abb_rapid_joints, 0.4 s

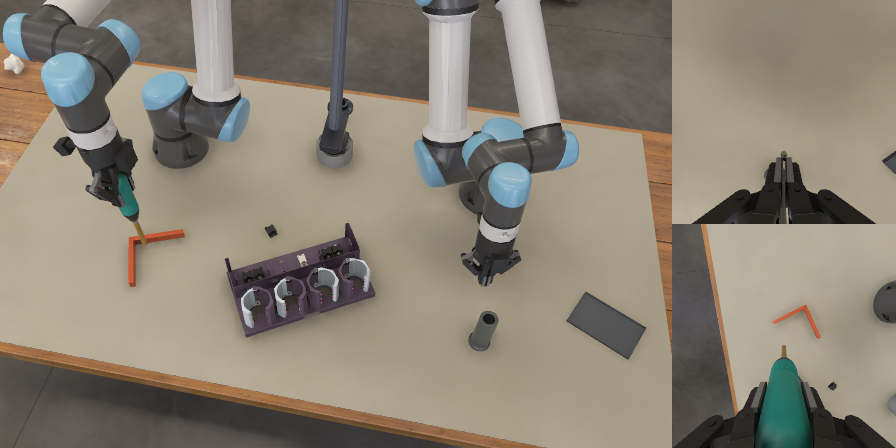R joints -7 -13 103 90 89 -92, 469 -326 1096, 0 2 -100, -100 8 0, 36. L joints -23 -22 147 132 89 -8, 380 411 867, 13 4 -99, -26 97 1, 2. Camera 1122 219 2011, -58 -11 -81, -19 98 0
T_ROB_R: MoveAbsJ [-6.5,-13.2,103.4,90.3,88.8,-92.1], vmax, fine, tool0;
T_ROB_R: g_MoveTo 35.7;
T_ROB_L: MoveAbsJ [-23.4,-22.3,147.3,132.4,89.3,-8.3], vmax, fine, tool0;
T_ROB_L: g_MoveTo 2.1;

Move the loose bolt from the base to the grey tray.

T_ROB_R: MoveAbsJ [-6.5,-13.1,103.2,90.1,88.8,-92.0], vmax, fine, tool0;
T_ROB_R: g_MoveTo 26.3;
T_ROB_L: MoveAbsJ [-39.1,-18.8,147.8,138.5,90.7,-6.4], vmax, fine, tool0;
T_ROB_L: g_MoveTo 0.0;
